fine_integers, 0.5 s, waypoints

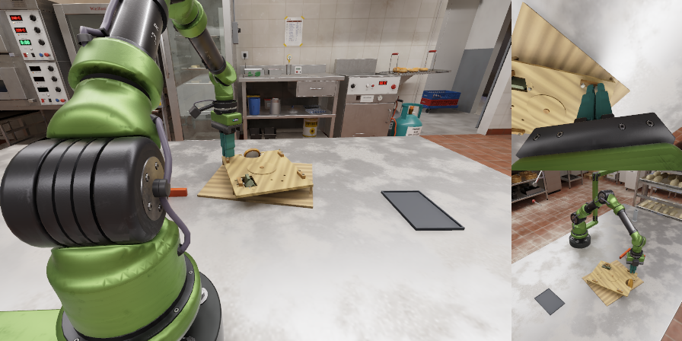R 504 -58 58, 0 0 -100, 80 59 0, 6. Camera -174 -122 314, 90 -2 -43, -3 -100 -1
50433,-5758,5780,-14136,-28047,53,623

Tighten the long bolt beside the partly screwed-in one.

50090,-5844,5878,-23174,-21201,-65,647
